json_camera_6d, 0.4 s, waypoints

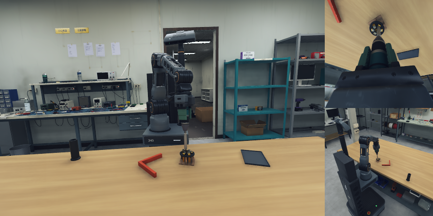R 108 42 748, 5 100 3, 58 -6 81, 35. Base. Camera 369, -4 -99 -15
{"arm": {"position": [0.108, 0.042, 0.748], "rotation": [-0.812, 0.022, 0.583, 0.581, -0.056, 0.812], "gripper": 0.035}, "base": [0.000, 0.000, 0.000]}

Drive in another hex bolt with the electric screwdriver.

{"arm": {"position": [0.104, 0.045, 0.732], "rotation": [-0.813, -0.012, 0.582, 0.578, -0.147, 0.803], "gripper": 0.000}, "base": [0.000, 0.000, 0.000]}
